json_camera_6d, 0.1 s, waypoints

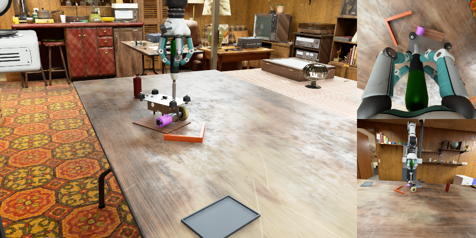R -14 -203 1102, -3 94 34, -23 -34 91, 36, tips 0 -28 144, 25 -8 144, 15 20 144, -15 20 144, -24 -8 143. Base. Camera 437, 0 -94 -35
{"arm": {"position": [-0.014, -0.203, 1.102], "rotation": [-0.973, 0.051, -0.224, -0.228, -0.337, 0.913], "gripper": 0.036, "thumb": [0.000, -0.028, 0.144], "index": [0.025, -0.008, 0.144], "middle": [0.015, 0.020, 0.144], "ring": [-0.015, 0.020, 0.144], "little": [-0.024, -0.008, 0.143]}, "base": [0.000, 0.000, 0.000]}

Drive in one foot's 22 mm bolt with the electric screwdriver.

{"arm": {"position": [-0.014, -0.198, 1.103], "rotation": [-0.974, 0.056, -0.222, -0.227, -0.337, 0.914], "gripper": 0.054, "thumb": [0.000, -0.034, 0.146], "index": [0.035, -0.011, 0.147], "middle": [0.020, 0.028, 0.146], "ring": [-0.020, 0.029, 0.147], "little": [-0.033, -0.011, 0.147]}, "base": [0.000, 0.000, 0.000]}
